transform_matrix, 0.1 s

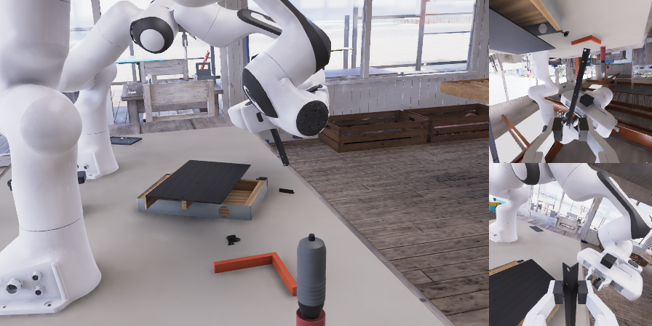R 525 -147 304, -8 100 0, 94 8 33, 16. L 617 -31 221, -58 -76 -28, 78 -62 6, 17. Camera 260 -1189 486, 19 93 -31, 98 -21 -4
right matrix: -0.328 0.941 -0.079 0.525 -0.025 0.075 0.997 -0.147 0.944 0.329 -0.002 0.304; gripper: 0.016
left matrix: 0.219 0.782 -0.583 0.617 0.187 -0.620 -0.762 -0.031 -0.958 0.058 -0.282 0.221; gripper: 0.017

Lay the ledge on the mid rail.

right matrix: -0.349 0.933 -0.092 0.534 -0.082 0.068 0.994 -0.132 0.934 0.354 0.053 0.308; gripper: 0.011
left matrix: 0.336 0.733 -0.592 0.621 0.098 -0.652 -0.752 -0.055 -0.937 0.195 -0.291 0.223
